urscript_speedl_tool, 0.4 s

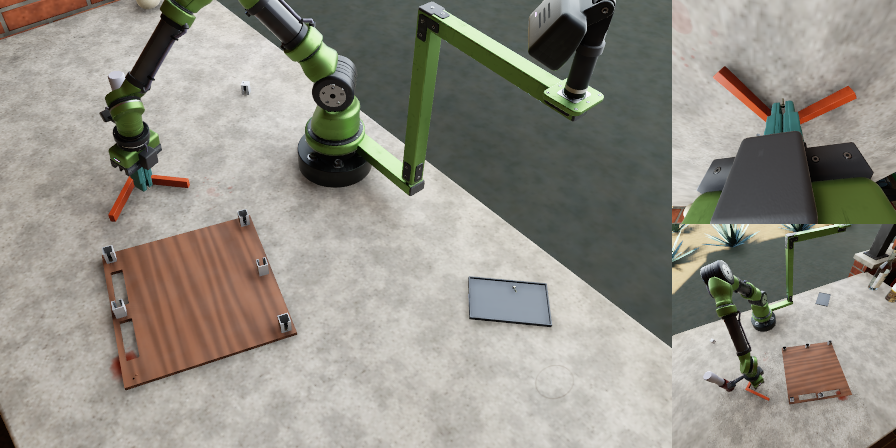R -418 934 978, -9 99 8, -55 1 -84, 6. Camera 970, 0 74 68, 100 0 0

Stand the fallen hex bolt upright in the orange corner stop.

speedl(in_tool([-0.028, -0.005, -0.038, 0.15, -0.90, 0.13]), a=5)
rq_move(242)
